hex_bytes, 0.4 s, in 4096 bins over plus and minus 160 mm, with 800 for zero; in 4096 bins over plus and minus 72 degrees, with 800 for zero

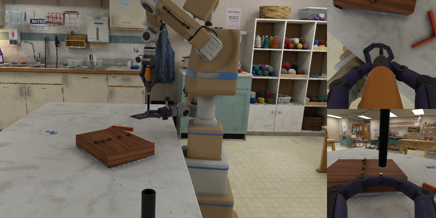R -77 369 1450, -83 0 -56, -56 0 83, 0, tips 0 -7 129, 0 6 130. L -69 210 1456, 0 100 0, -76 0 65, 24, tips 0 20 146, 0 -20 146. Base. Camera 506, 1 23 97, 100 -3 0

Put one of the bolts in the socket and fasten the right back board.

800800800800800800FFF80080080080080080080C7E68008007FD9E0ED7800800800800800800800800800
